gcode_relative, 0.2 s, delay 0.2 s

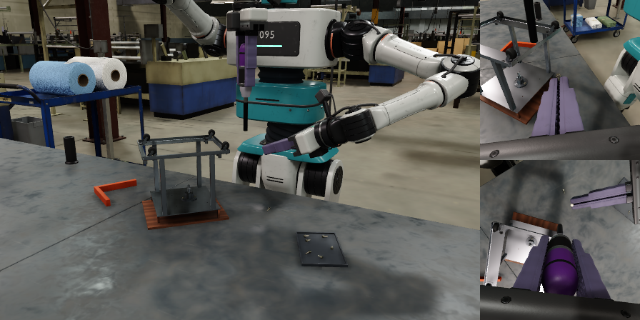R 378 60 358, 1 0 -100, 57 82 0, 33. L 355 117 187, -21 -91 -37, -98 18 12, 2. Base. Camera 1268 562 459, -83 -48 -29, -50 86 0

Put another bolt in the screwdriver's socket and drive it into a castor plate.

T1 G91 G1 X-7.6 Y6.5 Z0.2 A-0.4 B0.0 C2.3 S22.7
T2 G91 G1 X-2.3 Y-3.8 Z4.0 A-1.9 B-1.2 C-1.0 S0.0
